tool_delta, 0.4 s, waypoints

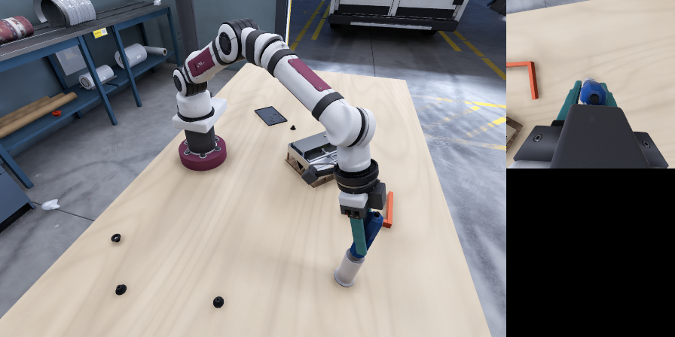R 217 433 278, 30 93 -20, -55 -1 -84, 35. Camera 591, 0 66 75, 100 0 0

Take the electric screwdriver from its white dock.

R501501497500500500465
